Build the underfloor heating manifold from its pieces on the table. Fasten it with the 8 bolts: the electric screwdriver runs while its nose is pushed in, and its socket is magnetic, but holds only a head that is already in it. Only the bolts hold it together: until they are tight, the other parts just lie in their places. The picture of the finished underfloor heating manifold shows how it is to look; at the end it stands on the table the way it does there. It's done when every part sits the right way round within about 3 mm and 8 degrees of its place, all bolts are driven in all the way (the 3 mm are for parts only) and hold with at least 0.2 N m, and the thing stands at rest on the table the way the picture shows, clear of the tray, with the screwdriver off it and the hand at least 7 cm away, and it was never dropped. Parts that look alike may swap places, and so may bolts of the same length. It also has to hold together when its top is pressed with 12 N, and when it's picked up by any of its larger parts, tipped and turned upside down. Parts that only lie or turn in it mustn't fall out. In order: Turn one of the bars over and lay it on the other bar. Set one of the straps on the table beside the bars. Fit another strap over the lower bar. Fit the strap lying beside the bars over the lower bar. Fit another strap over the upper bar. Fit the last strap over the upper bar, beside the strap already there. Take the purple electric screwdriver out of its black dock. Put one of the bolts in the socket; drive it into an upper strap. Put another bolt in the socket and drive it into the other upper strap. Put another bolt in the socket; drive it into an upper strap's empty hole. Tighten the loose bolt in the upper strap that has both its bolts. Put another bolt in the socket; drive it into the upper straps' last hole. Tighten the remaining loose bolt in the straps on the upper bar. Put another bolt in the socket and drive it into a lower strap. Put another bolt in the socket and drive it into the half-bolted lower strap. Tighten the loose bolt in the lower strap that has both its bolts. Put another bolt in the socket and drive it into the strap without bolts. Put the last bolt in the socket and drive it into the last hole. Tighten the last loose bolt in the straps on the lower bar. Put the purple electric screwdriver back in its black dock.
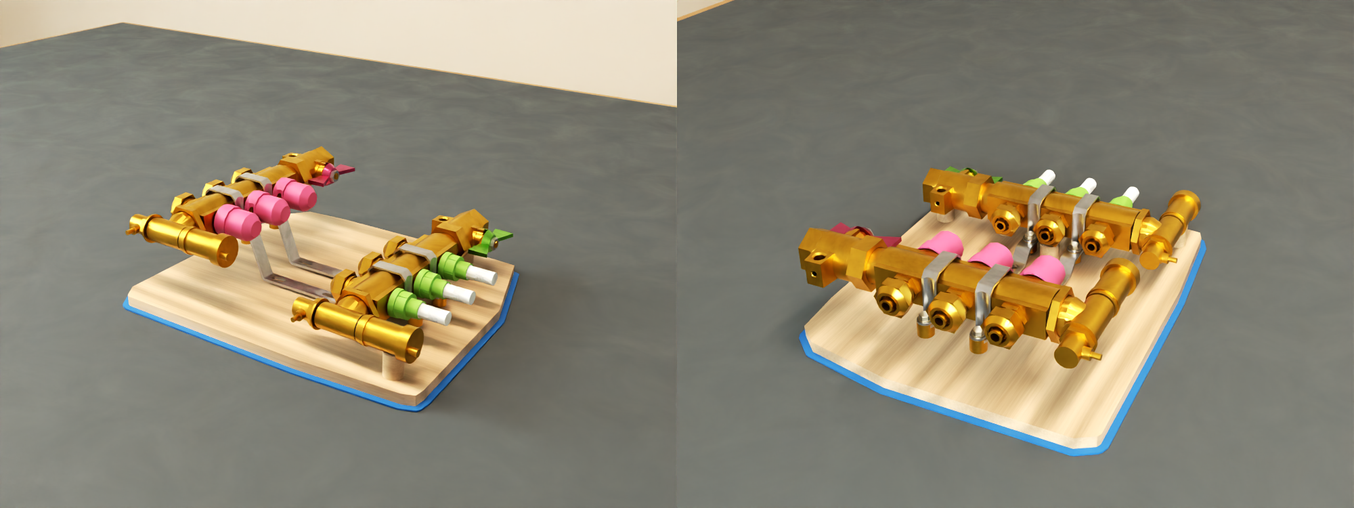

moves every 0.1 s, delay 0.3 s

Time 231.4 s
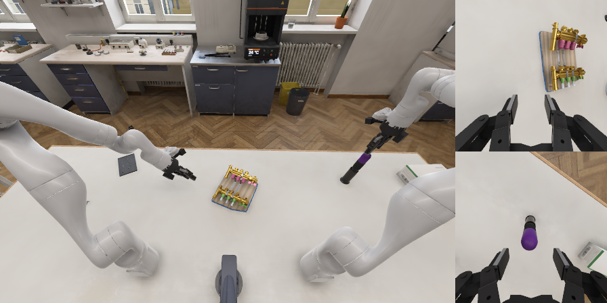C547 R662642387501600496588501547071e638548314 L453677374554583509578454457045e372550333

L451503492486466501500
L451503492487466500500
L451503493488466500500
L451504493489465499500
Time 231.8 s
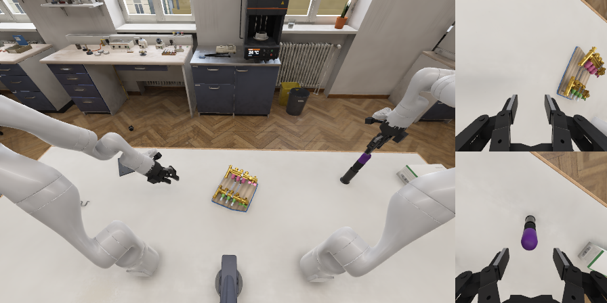C547 R662642387501600496588501547071e638548314 L432678370546588516587452511045e375542319

L452504493490465499500
L452505492490465498500
L452505492491465498500
L451505492492465497500
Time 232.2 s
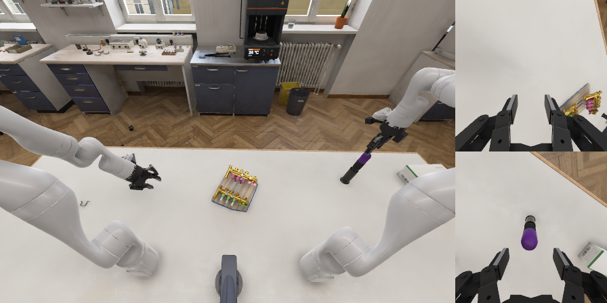C547 R662642387501600496588501547071e638548314 L411679367537590521568458561045e378538311

L452506492493465496500
L451506492494464496500
L451506492494464495500
L451505491495464495500
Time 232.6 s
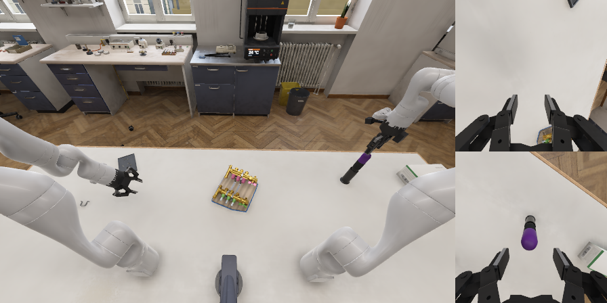C547 R662642387501600496588501547071e638548314 L390681364528592526525466591045e379538308

L451505491496464494500
L451505491497464493500
L450506492498464493500
L452507492499464493500
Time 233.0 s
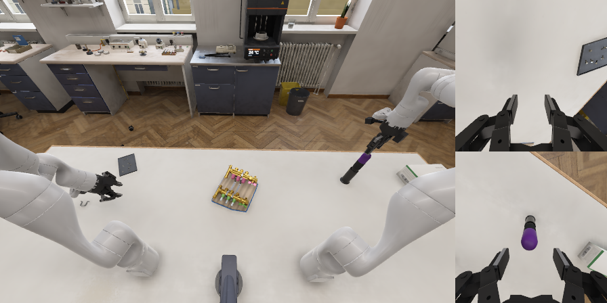C547 R662642387501600496588501547071e638548314 L369683361520593532471475592045e375539307

L452508492500465492500
L451510492501465491500e476513495
L452511492502466491500
L457511493502469492500
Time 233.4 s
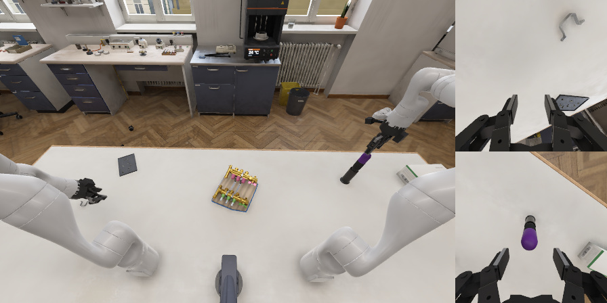C547 R662642387501600496588501547071e638548314 L348686358511592537425483564045e369542308

L463511494502474493500
L474510496502482495500
L485508498501489497500
L494504500501495499500
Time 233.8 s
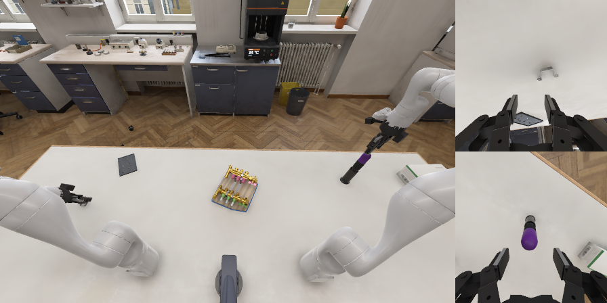C547 R662642387501600496588501547071e638548314 L327690355503590543402495519045e359548307

hold
L500499500500500501500
hold
hold
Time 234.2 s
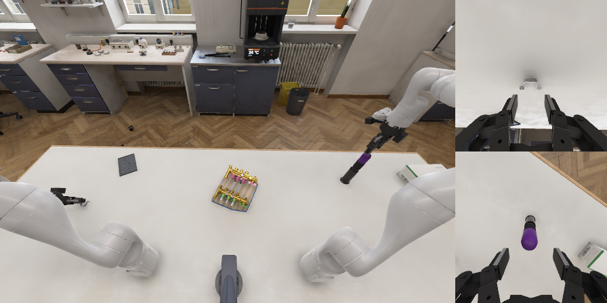C547 R662642387501600496588501547071e638548314 L320694354501589545400501500045e354552307

hold
hold
hold
hold
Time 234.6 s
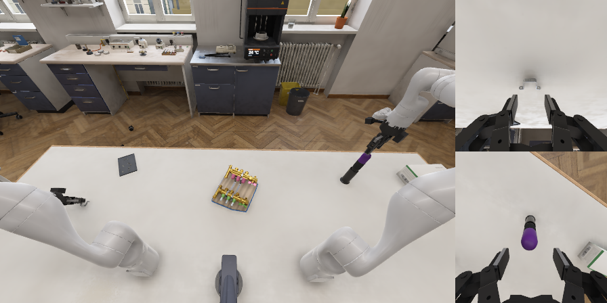C547 R662642387501600496588501547071e638548314 L320693354500589545400500500045e354552306

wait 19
L500502500
L500504500
L501508500
L501511500
L502513500
L501512500
L500508499
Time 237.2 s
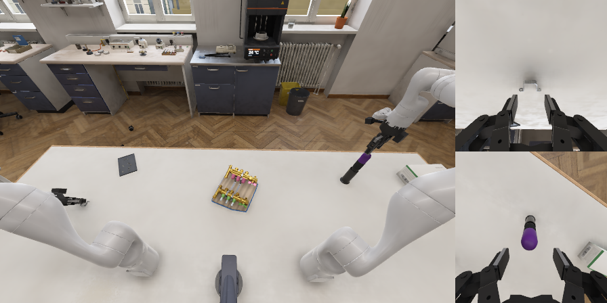C547 R662642387501600496588501547071e638548314 L320695354500589545400500500045e353553306

L499505499
L500502501
L500501501
L500500500
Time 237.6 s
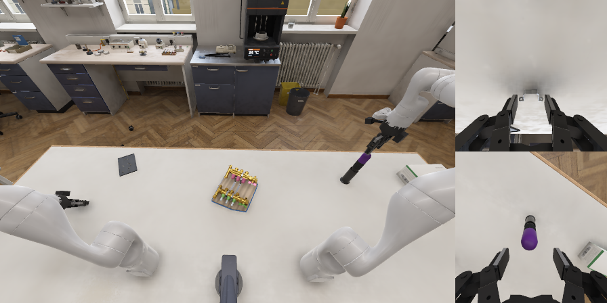C547 R662642387501600496588501547071e638548314 L320700353500590545400500500045e349556306

L500500500500501500460
L500500500500500500460
L500500500500500500460
hold
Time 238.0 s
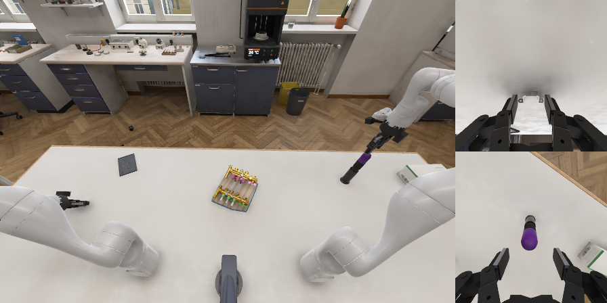C547 R662642387501600496588501547071e638548314 L320701354500589545400500500045e349556305

L500500500500500500473
hold
hold
hold
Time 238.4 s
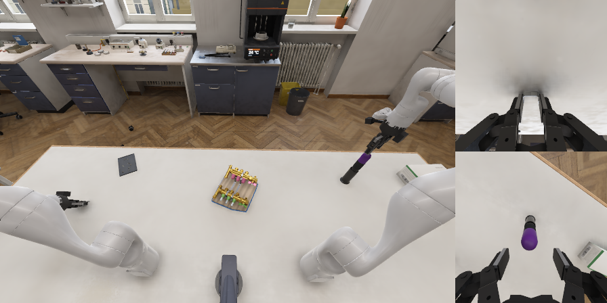C547 R662642387501600496588501547071e638548314 L320701354500589545400500501026e349556305

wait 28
L500499500
L500497500
L501494500500502500500
L506491501499506501500
L512488503498511503500
L522486505496519505500
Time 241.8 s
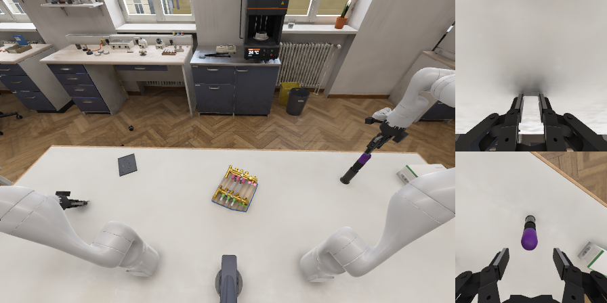C547 R662642387501600496588501547071e638548314 L320700354500589545400500501025e349556305

L529486506496526506500
L534489507496532507500
L537493508496535507500
L539495509497536506500
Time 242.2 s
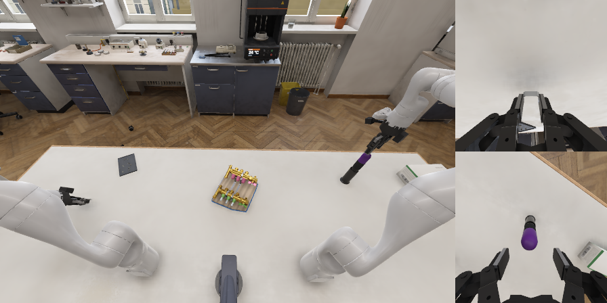C547 R662642387501600496588501547071e638548314 L327694355504591541403495523025e355552308

L539497508498536505500
L538498508499536504500
L538498509500536503500e506498507
L536498508501536502500
